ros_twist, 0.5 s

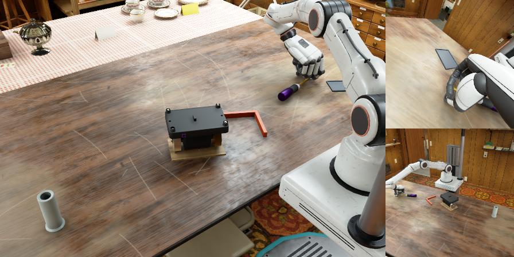R 571 -387 1, -8 -11 -99, -98 -18 10, 0, tips 25 60 154, 27 76 157, 9 64 89, -14 61 80, -31 59 72. Camera -271 785 766, 66 -46 -60, -58 -82 0

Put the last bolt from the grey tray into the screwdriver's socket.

twist: {linear: {x: 0.000, y: 0.001, z: -0.001}, angular: {x: 0.02, y: -0.17, z: -0.02}}
gripper: {position: 0.000}
thumb: {thumb_x: 0.000, thumb_y: 0.000, thumb_z: 0.000}
index: {index_x: 0.000, index_y: 0.000, index_z: 0.000}
middle: {middle_x: 0.000, middle_y: 0.000, middle_z: 0.000}
ring: {ring_x: 0.000, ring_y: 0.000, ring_z: 0.000}
little: {little_x: 0.000, little_y: 0.000, little_z: 0.000}
